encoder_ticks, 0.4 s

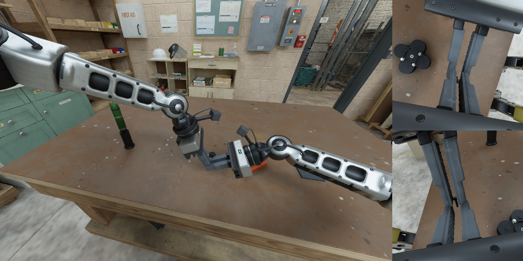R joints 60 47 -74 105 -59 42 -61, 421 -16 97, 0 91 -42, 100 0 0, 12. L joints 119 22 -125 103 -52 41 148, 421 -2 119, 0 -42 -91, -100 0 0, 6. Torso joints 308. Base. Camera 128 7 438, 82 6 -57, 8 -100 0
2730,2587,1209,3240,1380,2521,1355,12,3406,2298,625,3221,1461,2517,3733,6,308,0,0,2048

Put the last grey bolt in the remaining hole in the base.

2728,2645,1230,3248,1405,2571,1332,12,3390,2210,617,3099,1492,2595,3764,0,308,0,0,2048
